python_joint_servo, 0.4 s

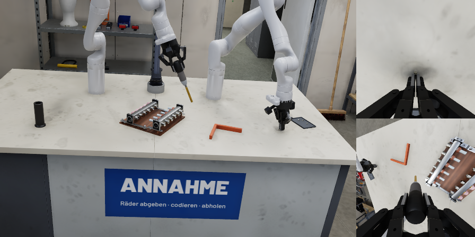R joints 33 23 -10 89 -18 54 -37, 404 92 1041, 0 41 -91, -6 -91 -41, 31. L joints -36 44 -7 101 23 35 84, 451 611 787, -4 13 -99, -95 -31 0, 2. Camera 2093 -18 1566, -90 7 -42, 4 100 7
right.servo_j([0.580, 0.398, -0.179, 1.545, -0.308, 0.934, -0.644])
right.gripper.move(0.031)
left.servo_j([-0.624, 0.769, -0.129, 1.770, 0.398, 0.614, 1.465])
left.gripper.move(0.002)

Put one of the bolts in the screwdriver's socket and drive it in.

right.servo_j([0.574, 0.395, -0.179, 1.542, -0.310, 0.941, -0.639])
right.gripper.move(0.001)
left.servo_j([-0.640, 0.718, -0.158, 1.770, 0.378, 0.667, 1.489])
left.gripper.move(0.000)
